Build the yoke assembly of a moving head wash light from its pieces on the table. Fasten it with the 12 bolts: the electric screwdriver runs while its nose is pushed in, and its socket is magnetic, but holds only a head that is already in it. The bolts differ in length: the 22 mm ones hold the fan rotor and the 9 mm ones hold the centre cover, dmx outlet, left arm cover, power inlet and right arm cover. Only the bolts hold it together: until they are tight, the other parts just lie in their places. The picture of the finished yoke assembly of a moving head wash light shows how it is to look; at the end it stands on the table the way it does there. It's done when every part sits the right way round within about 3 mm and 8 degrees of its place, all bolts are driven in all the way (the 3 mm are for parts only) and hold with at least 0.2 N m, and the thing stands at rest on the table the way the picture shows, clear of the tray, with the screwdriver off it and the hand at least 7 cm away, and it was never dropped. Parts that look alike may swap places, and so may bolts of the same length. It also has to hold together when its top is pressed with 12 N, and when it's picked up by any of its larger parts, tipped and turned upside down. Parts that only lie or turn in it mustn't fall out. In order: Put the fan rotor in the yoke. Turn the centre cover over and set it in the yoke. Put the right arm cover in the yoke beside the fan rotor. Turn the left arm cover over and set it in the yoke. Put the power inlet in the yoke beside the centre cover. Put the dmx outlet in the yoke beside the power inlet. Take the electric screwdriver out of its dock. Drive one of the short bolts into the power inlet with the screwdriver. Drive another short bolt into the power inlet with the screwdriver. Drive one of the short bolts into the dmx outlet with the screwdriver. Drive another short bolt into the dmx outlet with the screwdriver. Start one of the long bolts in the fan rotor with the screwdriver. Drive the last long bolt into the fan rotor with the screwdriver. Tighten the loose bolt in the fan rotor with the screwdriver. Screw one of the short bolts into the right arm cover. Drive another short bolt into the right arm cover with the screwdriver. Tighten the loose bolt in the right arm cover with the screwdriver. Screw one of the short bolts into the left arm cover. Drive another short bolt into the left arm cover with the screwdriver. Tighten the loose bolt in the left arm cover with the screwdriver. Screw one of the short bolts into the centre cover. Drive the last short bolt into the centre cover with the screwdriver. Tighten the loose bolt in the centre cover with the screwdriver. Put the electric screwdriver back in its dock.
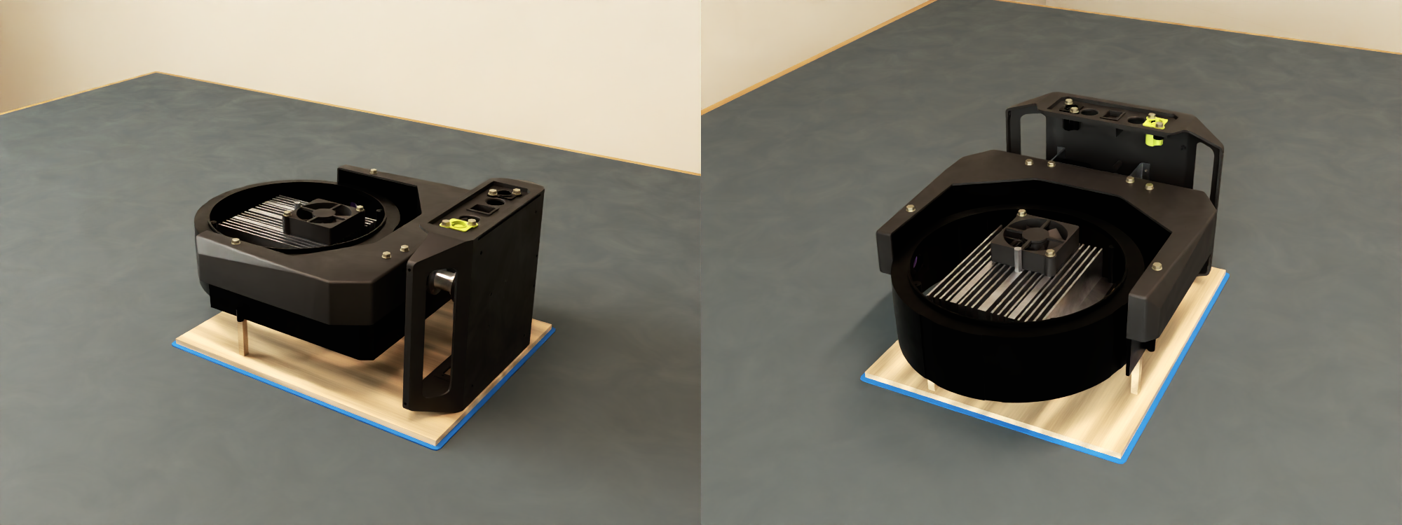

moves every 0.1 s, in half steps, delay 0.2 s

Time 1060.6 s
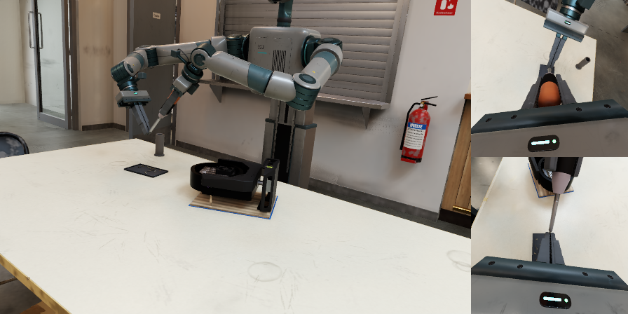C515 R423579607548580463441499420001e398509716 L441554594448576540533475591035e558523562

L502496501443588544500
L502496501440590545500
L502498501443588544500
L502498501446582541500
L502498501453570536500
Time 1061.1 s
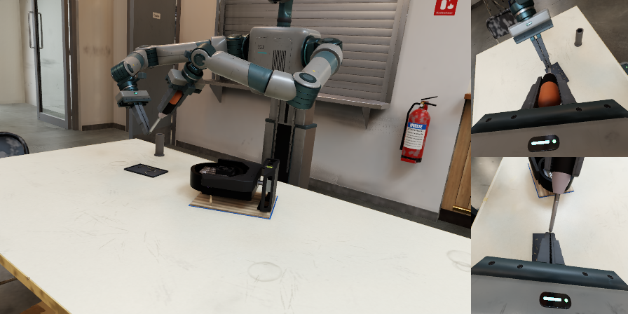C515 R424579607548580463441499420001e398509716 L441554594449576540577521560035e558522561

L503496499463556527500
L502496501476536518500
L502496501487518509500
hold
L504496502499502502500
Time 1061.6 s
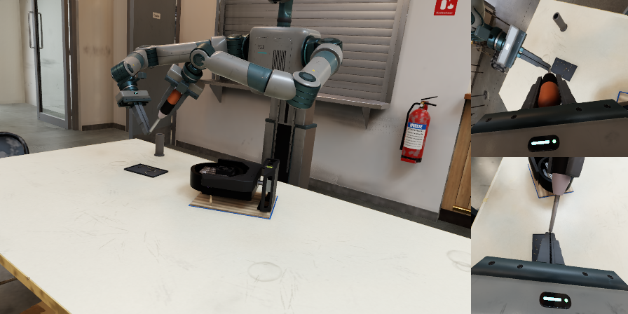C515 R424578607548580463440499420001e398509716 L441554594449576540585550513035e558522561

hold
hold
hold
hold
hold
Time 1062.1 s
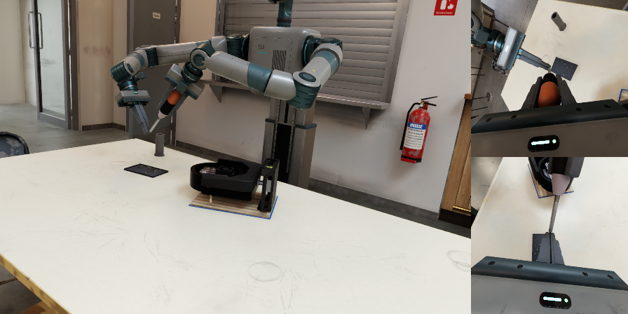C515 R424578607548579463441499420001e398509716 L441554594449576540585551512035e558522561

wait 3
R504498502500500500514
R504498502500500500508
hold
hold
R502496501
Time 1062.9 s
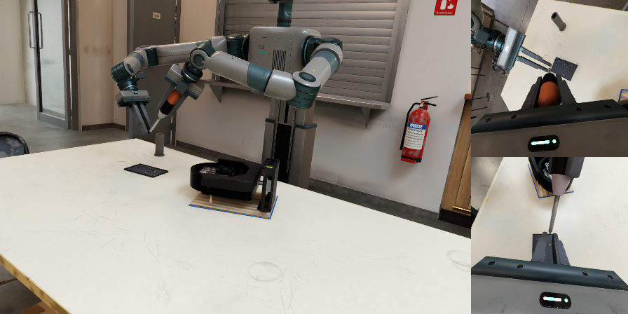C515 R424578607548579463441499420007e398509716 L441554594449576540585551512035e558522561

R501494503
R498490505
R498488505
R500488504
hold
R504494502
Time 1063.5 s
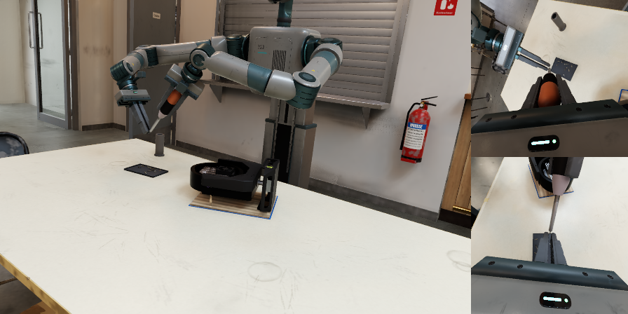C515 R423577608548579463440499420007e398509717 L441554594449576540585551512035e558522561

hold
hold
hold
hold
hold
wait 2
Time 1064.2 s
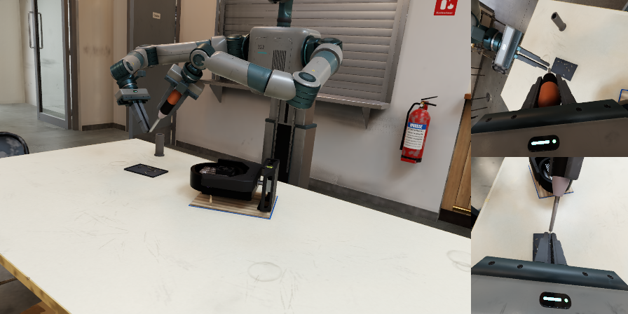C515 R423577608548579463441499420007e398508717 L441554594449576540585551512035e558522561

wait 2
R504502502499496502500 L508492497
R504506502499492506500 L512482492
R504518502498482514500 L528472486500494496500
R506528501498472523500 L548464482503486488500
R507542503497460531500 L575456475505476478500
R509552504496450538500e509498451 L599450466509466471500
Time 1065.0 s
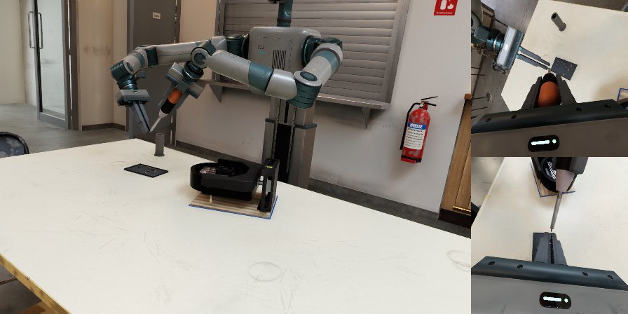C515 R423579608547581465446496416007e398509715 L443552593450577540586550513035e560520560

R509560509496442542500 L618448459509460467500
R509562509498438543500 L628456455508454462500
R509566509499436541500 L636466452507452461500
R506566507501436540500 L638474448507452461500
R505566504502436538500 L639484447505450465500
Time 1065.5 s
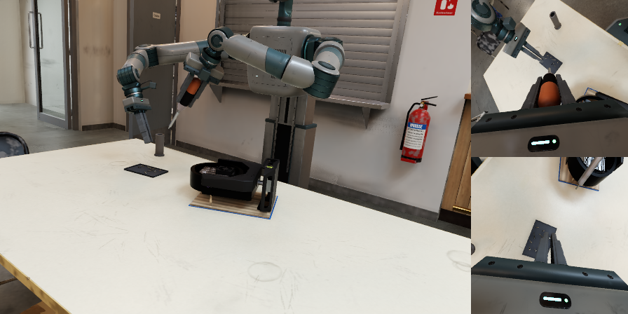C515 R424591609534592479484483403007e400509706 L464543585458585531588529539035e575509553

R502562505505434537500 L638494448504450467500
R502558505506436536500 L639504451501448468500
R500554504507440532500 L635506454499448469500
R500548504507448527500 L635504454496446470500
R500538504507456523500 L636502452496446470500
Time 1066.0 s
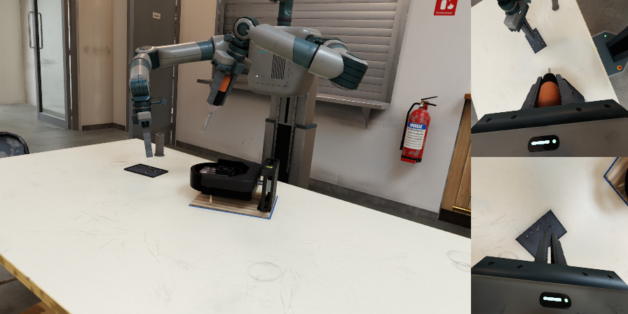C515 R425605610514599493535488407007e404511694 L493541574471593521572507569035e595502549

R500526504505466518500 L638500453495444472500
R500518504505476513500 L637498455495444472500
R501510503503484508500 L632498457495446473500
L625502456494450475500
L609508457493456477500
